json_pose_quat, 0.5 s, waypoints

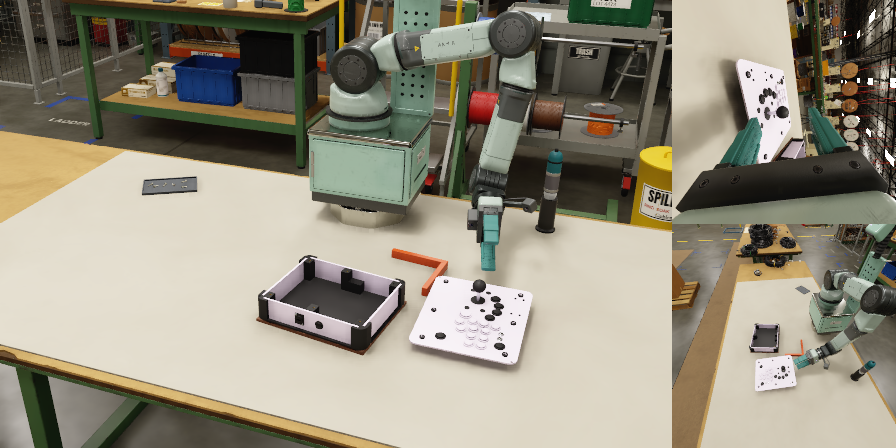R 288 352 96, 93 20 -30, 30 3 95, 66. Camera 1645 509 829, -84 -31 -45, -34 94 0
{"arm": {"position": [0.288, 0.352, 0.096], "rotation": [0.365, 0.516, 0.619, 0.467], "gripper": 0.066}}

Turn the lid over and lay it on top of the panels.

{"arm": {"position": [0.326, 0.349, 0.099], "rotation": [0.212, 0.596, 0.726, 0.270], "gripper": 0.046}}
